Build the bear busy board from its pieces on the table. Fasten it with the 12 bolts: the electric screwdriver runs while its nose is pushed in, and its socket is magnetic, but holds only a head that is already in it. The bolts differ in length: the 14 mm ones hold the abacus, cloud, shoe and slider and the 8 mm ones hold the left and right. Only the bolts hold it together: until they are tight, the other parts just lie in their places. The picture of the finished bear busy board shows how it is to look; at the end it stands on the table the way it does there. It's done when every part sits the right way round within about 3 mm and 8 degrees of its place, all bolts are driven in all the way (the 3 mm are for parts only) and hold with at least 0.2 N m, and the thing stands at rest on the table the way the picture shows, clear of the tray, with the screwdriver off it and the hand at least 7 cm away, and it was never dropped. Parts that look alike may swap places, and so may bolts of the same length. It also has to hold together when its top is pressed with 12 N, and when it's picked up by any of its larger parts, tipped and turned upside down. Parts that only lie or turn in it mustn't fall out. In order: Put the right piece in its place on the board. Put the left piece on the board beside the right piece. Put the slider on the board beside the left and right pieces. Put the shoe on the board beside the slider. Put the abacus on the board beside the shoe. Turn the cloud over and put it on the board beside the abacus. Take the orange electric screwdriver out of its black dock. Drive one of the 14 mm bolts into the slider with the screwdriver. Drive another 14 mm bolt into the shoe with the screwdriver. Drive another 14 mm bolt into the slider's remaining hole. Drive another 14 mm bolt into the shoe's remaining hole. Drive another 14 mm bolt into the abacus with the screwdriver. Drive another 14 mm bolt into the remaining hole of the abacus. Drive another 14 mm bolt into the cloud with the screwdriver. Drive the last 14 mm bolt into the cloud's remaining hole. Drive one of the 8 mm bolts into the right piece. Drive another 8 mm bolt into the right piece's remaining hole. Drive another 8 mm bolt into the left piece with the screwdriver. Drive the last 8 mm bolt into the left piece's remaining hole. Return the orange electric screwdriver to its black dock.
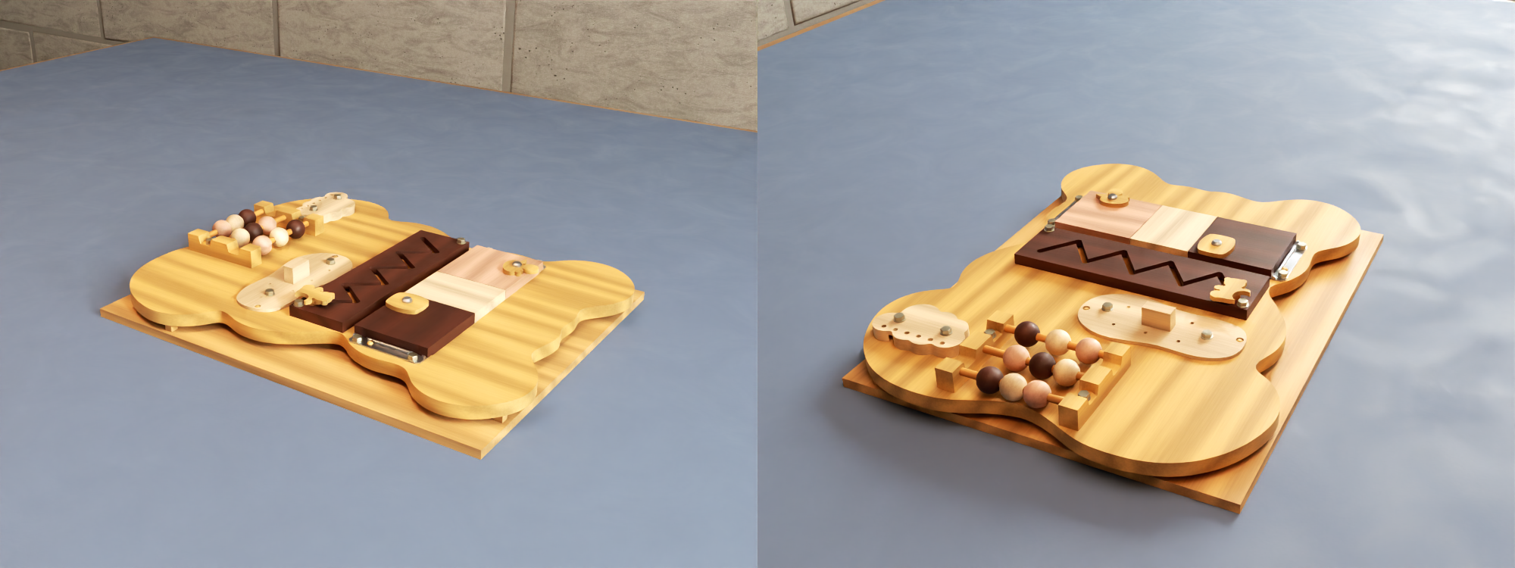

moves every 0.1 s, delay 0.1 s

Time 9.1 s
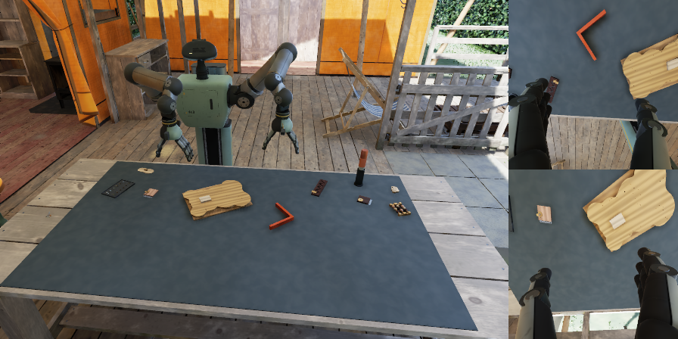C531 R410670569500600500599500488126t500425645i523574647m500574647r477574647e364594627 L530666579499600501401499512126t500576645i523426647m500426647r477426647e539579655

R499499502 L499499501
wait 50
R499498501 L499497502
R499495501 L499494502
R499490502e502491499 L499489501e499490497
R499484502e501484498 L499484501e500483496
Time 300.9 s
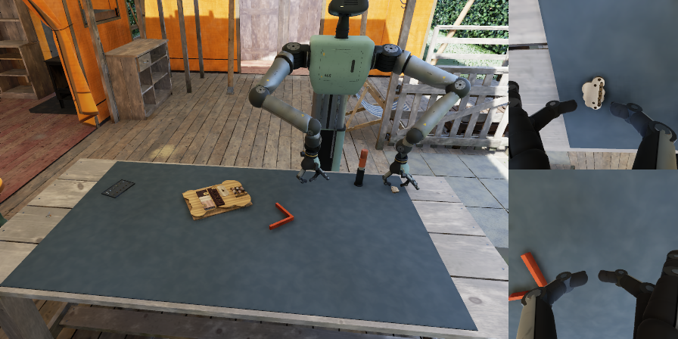C531 R566720588498600499592502540014t500483629i523602629m500515630r477601631e505618614 L686739606504600499403504523044t500532629i523397629m500470631r477398630e734612618

L500503502
hold
hold
L499499501
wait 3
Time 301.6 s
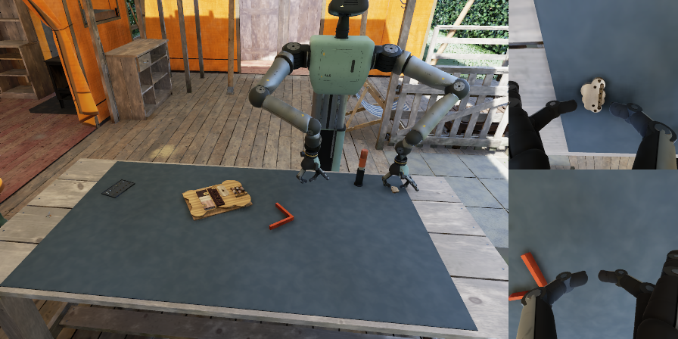C531 R566720588498600499592502540014t500483629i523602629m500515630r477601631e505618614 L686740606504600499403504523044t500532629i523397629m500470631r477398630e733612618

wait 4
L500500501
L500502500
L499503500
L499504500
L500504500
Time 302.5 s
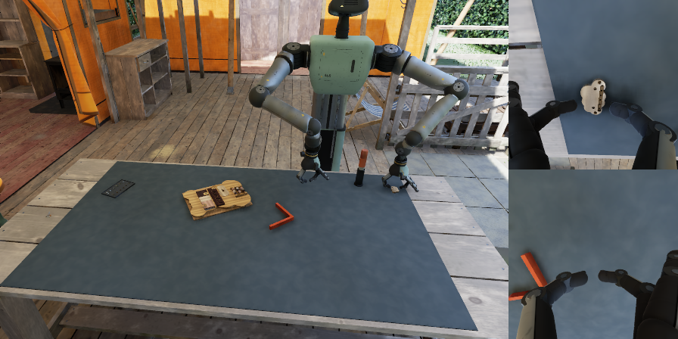C531 R566720588498600499592502540014t500483629i523602629m500515630r477601631e505618614 L686742606504600499403504523044t500532629i523397629m500470631r477398630e733613618

L500503500
L499503500
L499503500500501500500
L500503500
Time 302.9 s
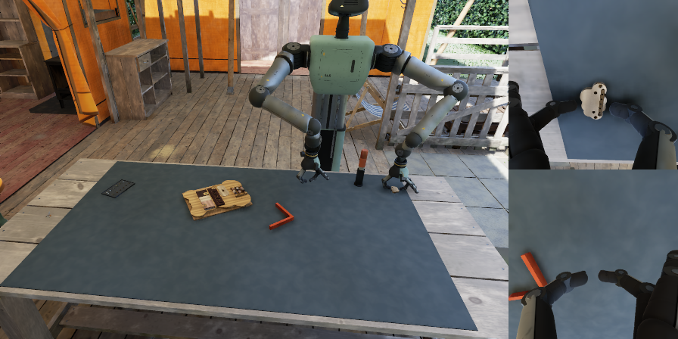C531 R566720588498600499592502540014t500483629i523602629m500515630r477601631e505618614 L686744605504600499403504523044t500532629i523397629m500470631r477398630e732614617

hold
L500499501
hold
hold
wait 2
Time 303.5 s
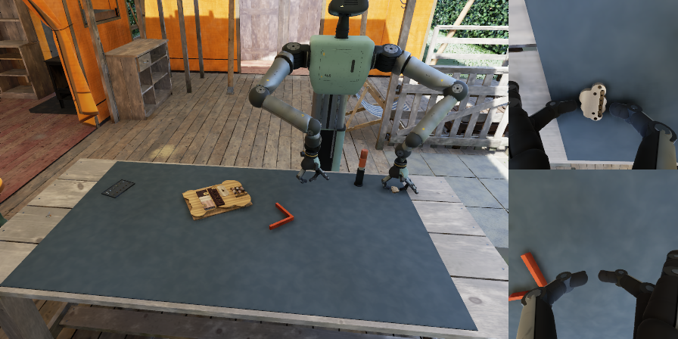C531 R566720588498600499592502540014t500483629i523602629m500515630r477601631e505618614 L686744605504600499403504523044t500532629i523397629m500470631r477398630e732614617

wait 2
L500499501t500496500m500503500
Lt500492500m500506500
Lt500489500m500510500
Lt500488500m500511500
Lm500512500
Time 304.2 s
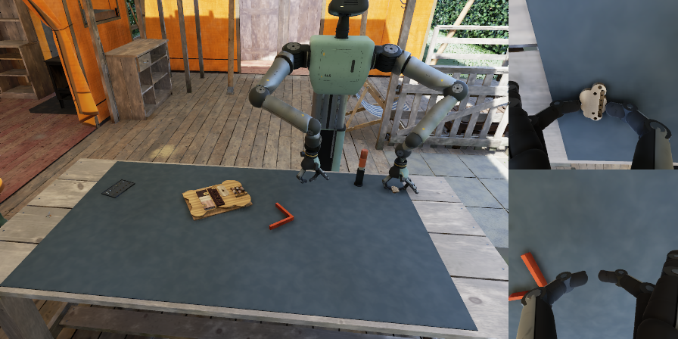C531 R566720588498600499592502540014t500483629i523602629m500515630r477601631e505618614 L686744605504600499403504523029t500524629i523397629m500477631r477398630e732614618

Lt500502499i500501501m500503498
Lt500500497i500504504m500509495r500505504
Lt500496495i500506505m500514491r500506505
Li500506505m500512493r500506505
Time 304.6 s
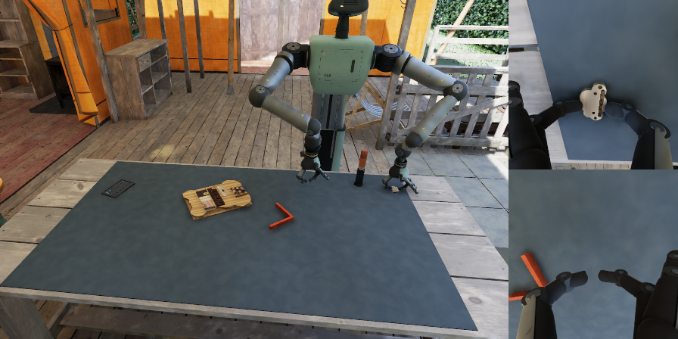C531 R566720588498600499592502540014t500483629i523602629m500515630r477601631e505618614 L686744605504600499403504523028t500525629i523400631m500479630r477401632e732614618

Lt500493497i500506505m500510496r500506505
L499498502t500492497i500506505m500511496r500506505
Li500507505m500512496r500507505
Lt500491497m500513495r500507504
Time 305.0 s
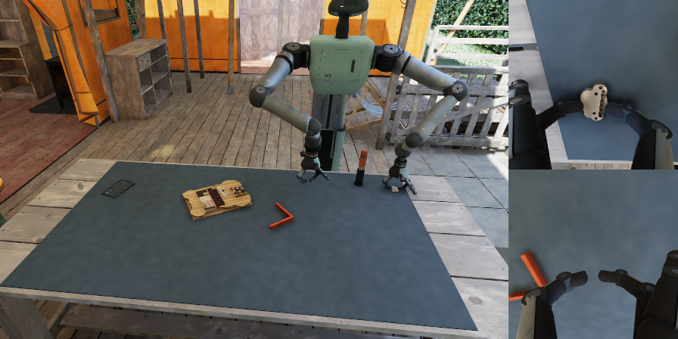C531 R566720588498600499592502540014t500483629i523602629m500515630r477601631e505618614 L686744605504600499403504523028t500525629i523407637m500479630r477408638e732614618

Lr500504503
Li500505503r500505503
Lt500491496i500506503m500514494r500506503
Li500506503r500502501
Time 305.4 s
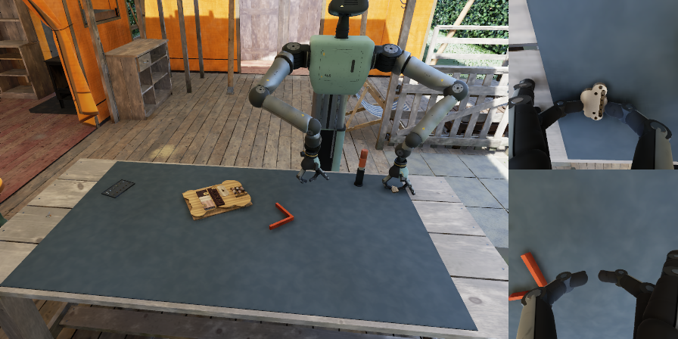C531 R566720588498600499592502540014t500483629i523602629m500515630r477601631e505618614 L686744605504600499403504523028t500525629i523413641m500479631r477414642e732614618

Li500505503r500503501
Li500506503r500504502
hold
L499499500r500505503
Li500506503
L499499501i500506503
L500499501r500503501
L500498501r500502501
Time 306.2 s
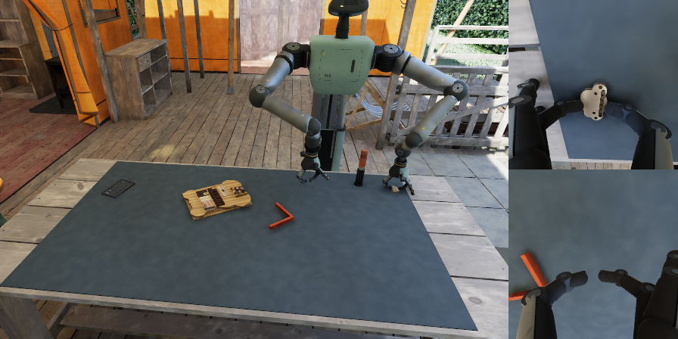C531 R566720588498600499592502540014t500483629i523602629m500515630r477601631e505618614 L686743605504600499403504523028t500525629i523417643m500479631r477417643e732614618

L499497501i500505502
L499496501r500503501
L499492501r500502501
L499487501
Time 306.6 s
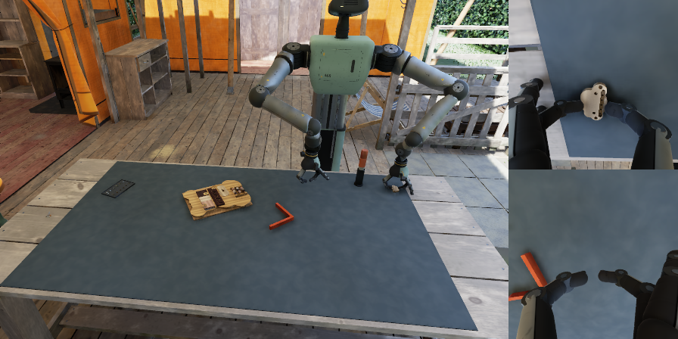C531 R566720588498600499592502540014t500483629i523602629m500515630r477601631e505618614 L686742605504600499403504523028t500525629i523421644m500479631r477420644e733613618

L500484500r500502501
L500482500
L499483500r500501500
L499485499r500501500
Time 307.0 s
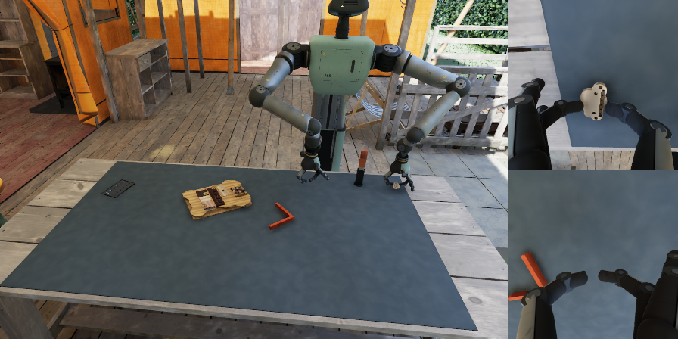C531 R566720588498600499592502540014t500483629i523602629m500515630r477601631e505618614 L686735605504600499403504523028t500525629i523422645m500479631r477422645e736609620

L499490500
L500494500
L500497501
hold
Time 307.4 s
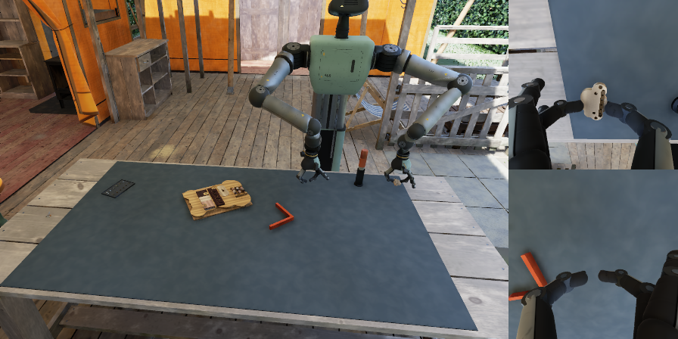C531 R566720588498600499592502540014t500483629i523602629m500515630r477601631e505618614 L686731604504600499403504523028t500525629i523422645m500479631r477423645e737607621

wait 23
R500499501500500499500 L499498501
R500497499499501497500 L497498501500500501500
R500495498499502495500 L495497499500499502500
R500494497499503492500 L493496498500499503500
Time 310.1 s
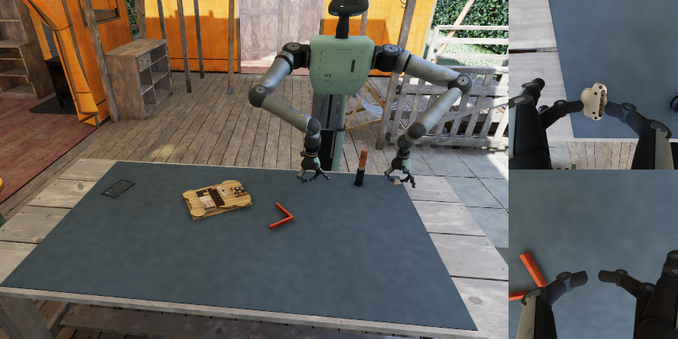C531 R566719587501600499592500539014t500483629i523602629m500515630r477601631e503618616 L686731604503600499403503523028t500525629i523422645m500479631r477423645e737607621

R502493495500504487500t500497500m500504500 L491495496500500505500
R502491493500505484500t500493500m500507500 L488494495501500506500
R502489490499506481500t500490500m500510500 L485493494501500508500
R503488489500507477500t500488502m500512500 L483492494501499509500
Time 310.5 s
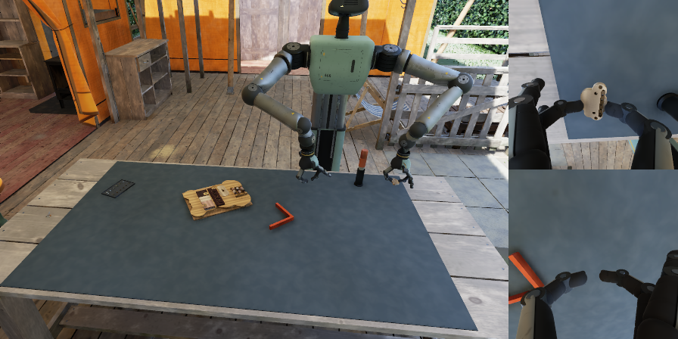C531 R568715584521598498593481533021t500480629i523602629m500519630r477601631e493618624 L681729602495600501403495523028t500525629i523422645m500479631r477423645e738606622

R503486488500508474500t500489501m500510500 L482491494501499510500
R504484486501509471500m500507500 L479490492501499511500
R504483485502508469500 L478490490501499512500
R503485485502507470500 L478490490502500512500
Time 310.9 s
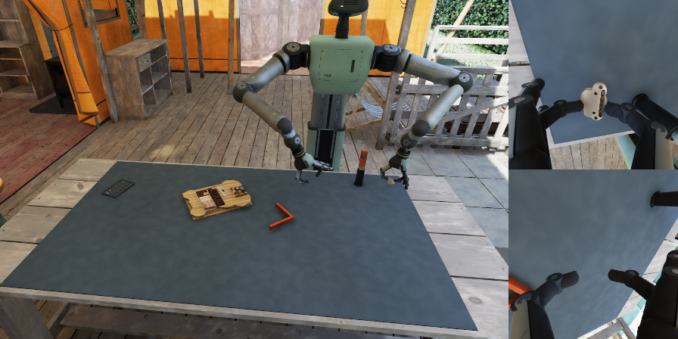C531 R571709578557582494581445521043t500469629i523602629m500529631r477601631e484621636 L672725599479598502405479521028t500525629i523422645m500479631r477423645e739605623

R504486485503507470500t500499500 L479490490502500512500
R506485484504507468500 L480490489501499512500
R507484485505505469500 L480490490501499511500
R506485487505504472500 L478490489502499512500
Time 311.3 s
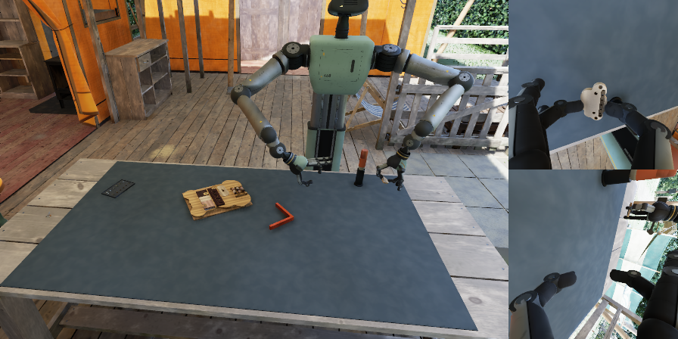C531 R573702571587549490550414510045t500468629i523602629m500530631r477601631e485628641 L662721594462592504410462519028t500525629i523422645m500479631r477423645e738605622

R506487489504504476500 L476491489502499512500
R505490491504503479500 L477491490502499511500e494502492
R504492493504501482500 L478491492502500511500
R503494495503501485500 L478491491501500512500
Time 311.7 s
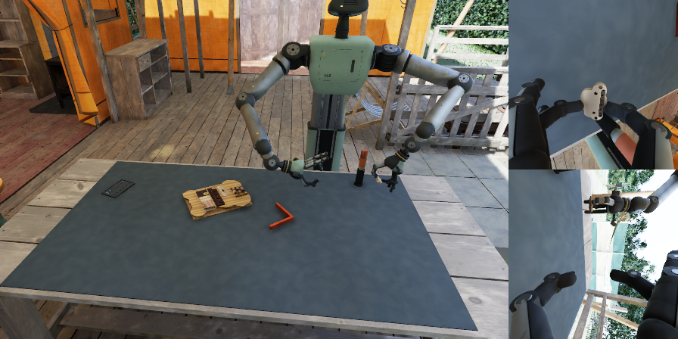C531 R576696565598517488517402503045t500468629i523602629m500530631r477601631e492637640 L652717589447584507417446517028t500525629i523422645m500479631r477423645e736607619

R502495496502501489500 L478491491501499512500m500514493
R502496499501501493500 L478490491502499512500
R501497500 L477490491502499512500
R500499501500500499500 L478491491502499512500
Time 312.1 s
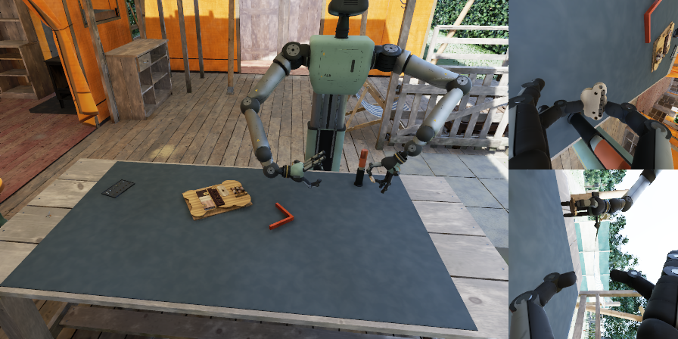C531 R577694564599503487503400500045t500468629i523602629m500530631r477601631e495640640 L642713585432573509429432514028t500525629i523422645m500479631r477423645e734610617

L478491490501500512500
R500499501 L477490489501500512500
L478489490502499511500
L479490491502499511500
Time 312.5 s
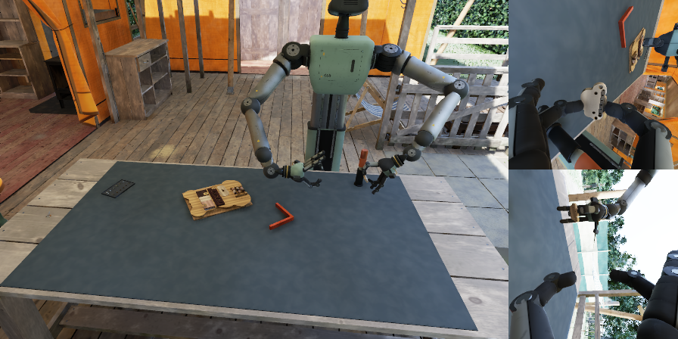C531 R577694563599503487503400500045t500468629i523602629m500530631r477601631e495640639 L631708580420559510442420512028t500525629i523422645m500479631r477423645e730614615

L479492491502499511500
L479492490502499512500
L479491491502500512500
L479491492502500511500
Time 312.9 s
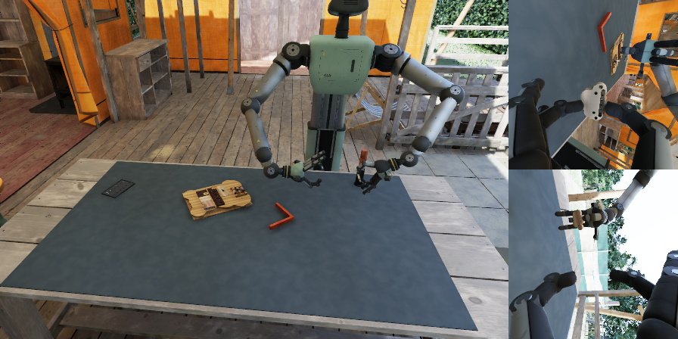C531 R577693564599503487503400500045t500468629i523602629m500530631r477601631e495640639 L622705575411544511457410508028t500525629i523422645m500479631r477423645e725620612

L478492492502499511500
L476491490502499512500
L476491490502500512500
L476490491501500512500
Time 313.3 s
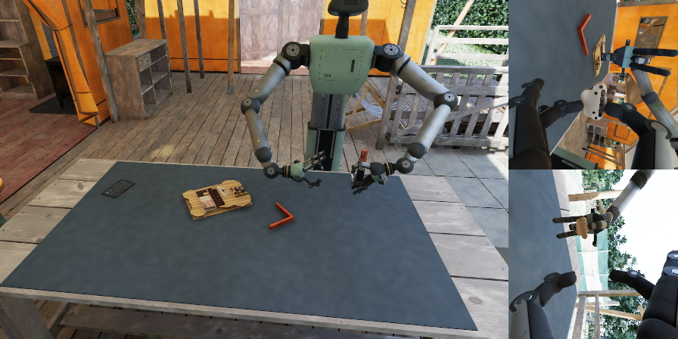C531 R577693564599503487503400500045t500468629i523602629m500530631r477601631e495640639 L611700571405527513473404505028t500525629i523422645m500479631r477423645e718628610

L477490491501499511500
L480492492502499510500
L483493493502500509500
L485494494502500508500
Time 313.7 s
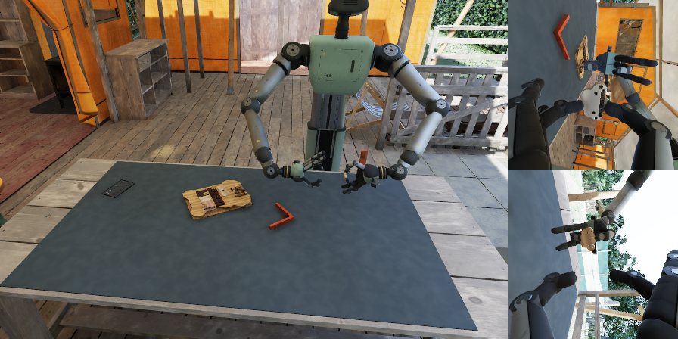C531 R577694564599503487503400500045t500468629i523602629m500530631r477601631e495640639 L602697567401511513489401502028t500525629i523422645m500479631r477423645e710635609

L487495495501499507500
L490496497501499505500
L493496498501500504500
L495497499500500503500
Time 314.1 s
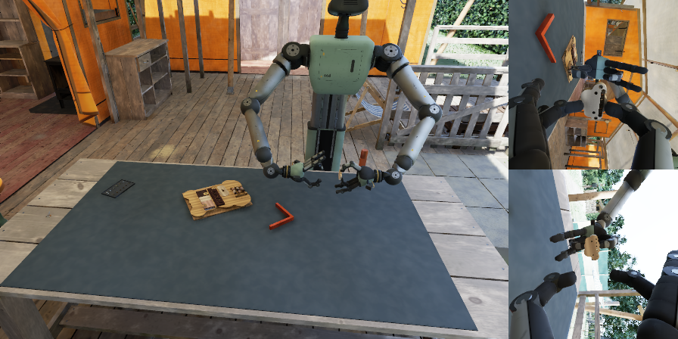C531 R577694564599503487503400500045t500468629i523602629m500530631r477601631e495640639 L597694565401502513498400500028t500525629i523422645m500479631r477423645e704639609

hold
L499498500
hold
L500499501
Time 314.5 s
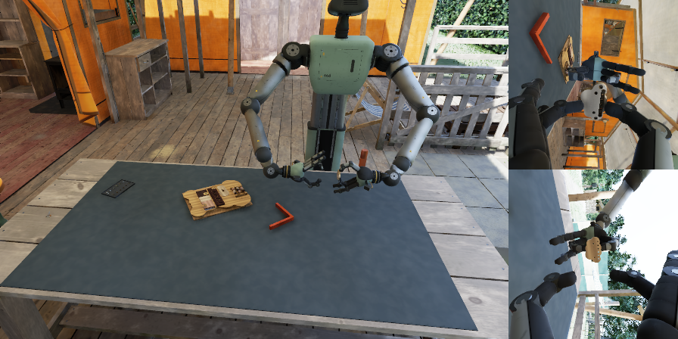C531 R577694564599503487503400500045t500468629i523602629m500530631r477601631e495640639 L595694564401500513500400500028t500525629i523422645m500479631r477423645e703640609

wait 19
R501499501
R507499500
R514500500
R521500500500499501500
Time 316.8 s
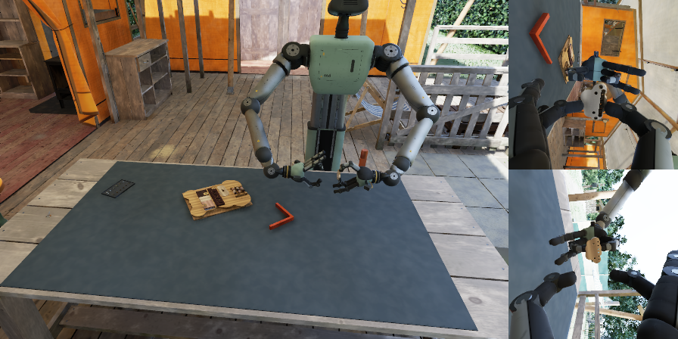C531 R579694563599503487503400500045t500468629i523602629m500530631r477601631e496641639 L595694564401500513500400500028t500525629i523422645m500479631r477423645e703640609

R525500500500499502500
R524500499
R520499499
R514499500
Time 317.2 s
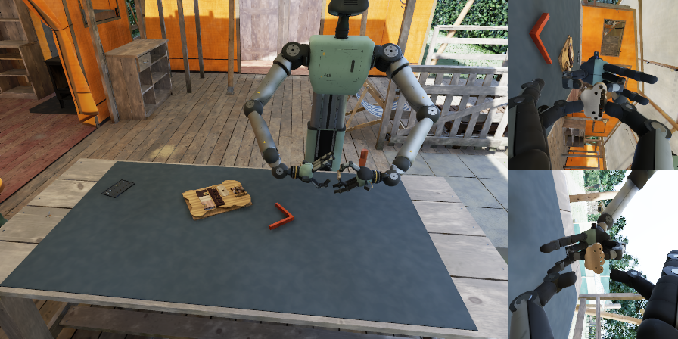C531 R589694562599504488504400500045t500468629i523602629m500530631r477601631e500643637 L595694564401500513500400500028t500525629i523422645m500479631r477423645e703640609

R508499500
R504499500
hold
hold
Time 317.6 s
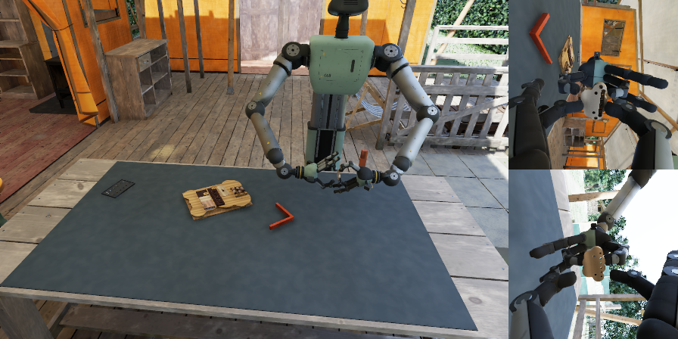C531 R592694562599504488504400500045t500468629i523602629m500530631r477601631e501643636 L595694564401500513500400500028t500525629i523422645m500479631r477423645e703640609

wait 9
R502499501
R504499501500501501500
R506499501
R506499501
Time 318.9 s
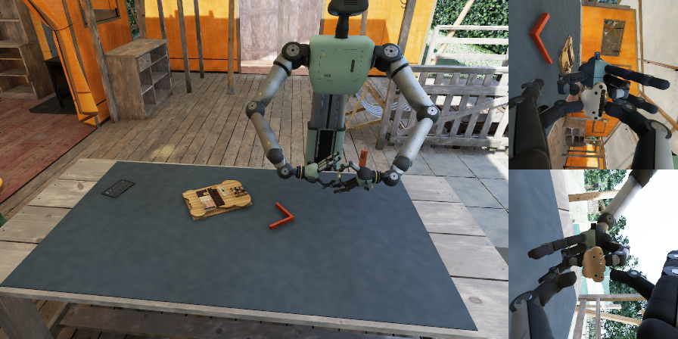C531 R593694562599505487505400500045t500468629i523602629m500530631r477601631e501644637 L595694564401500513500400500028t500525629i523422645m500479631r477423645e703640609

R505499500500501500500
R504499500
R503498500
Lt500492497
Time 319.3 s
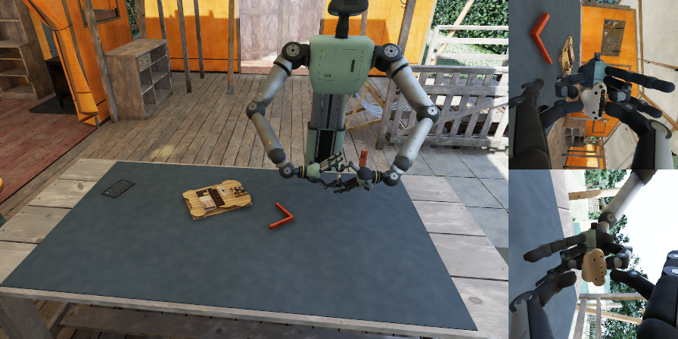C531 R595694561599505486505400500045t500468629i523602629m500530630r477601631e502644637 L595694564401500513500400500028t500525629i523422645m500479631r477423645e704640609

hold
R500499501m500501501 L500499501
Lt500491496
hold
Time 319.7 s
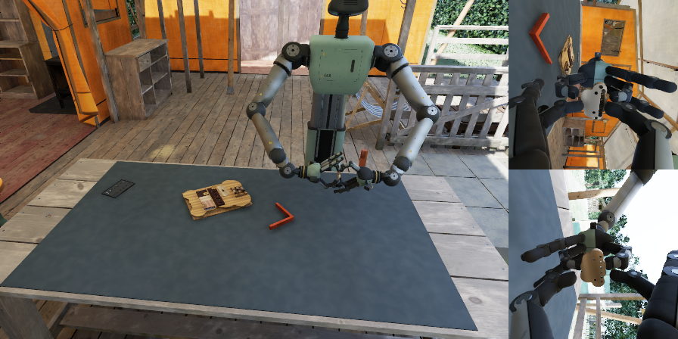C531 R595694561599505486505400500045t500468629i523602629m500530631r477601631e502644637 L596694564401500513500400500027t500525629i523422645m500479631r477423645e704640609

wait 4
Rt500505500m500497500
Rt500509500m500493500
Rt500512500m500490500
Rt500512500m500488500
Rm500489500
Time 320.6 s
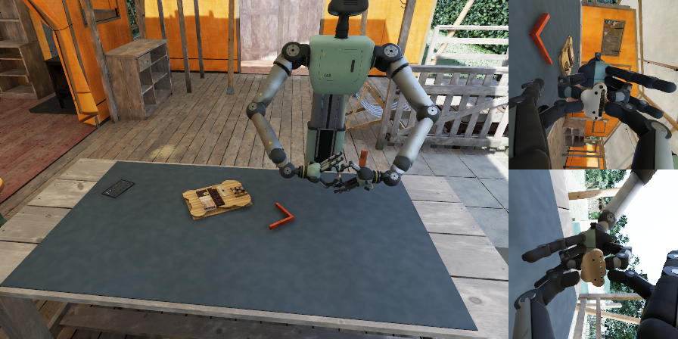C531 R595694561599505486505400500031t500475630i523602629m500524631r477601631e502644637 L596694564401500513500400500027t500525629i523422645m500479631r477423645e704640609

Rt500499498m500496498r500501499
Ri500497502m500495496r500499501
Rt500500496i500496504m500494495r500497502
Rt500505497i500494505m500491496r500496503
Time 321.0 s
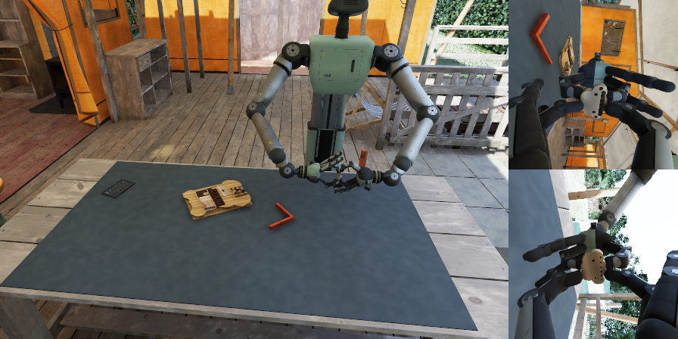C531 R595694561599505486505400500030t500475629i523601631m500522631r477600631e502644637 L596694564401500513500400500027t500525629i523422645m500479631r477423645e704640609

Rt500506498i500494505m500491497r500496503
Rt500507498i500494505m500490497r500494505
Ri500494504m500489496r500493505 Lm500514492
Rt500507497m500488495
